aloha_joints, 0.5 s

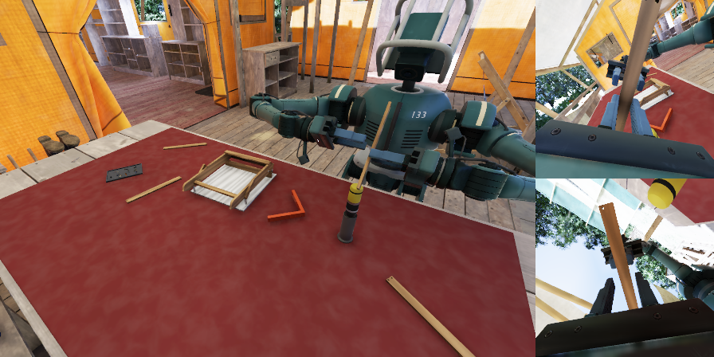R joints 95 57 -86 113 -4 34 57, 418 -36 322, 1 100 0, -71 1 -70, 36. L joints 84 50 -75 108 -17 34 -116, 437 7 303, 0 -100 0, -71 0 -71, 21. Torso joints 252. Base. Camera 1001 79 598, -67 -47 -57, -56 83 -2
[1.460, 0.875, -1.314, 1.893, -0.297, 0.598, -2.021, 0.19, 1.665, 1.002, -1.506, 1.970, -0.067, 0.594, 0.995, 0.33, 0.252, 0.000, 0.000, 0.000]

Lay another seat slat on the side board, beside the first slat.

[1.459, 0.876, -1.314, 1.894, -0.297, 0.597, -2.022, 0.14, 1.669, 0.966, -1.506, 1.966, -0.072, 0.575, 0.999, 0.33, 0.252, 0.000, 0.000, 0.000]
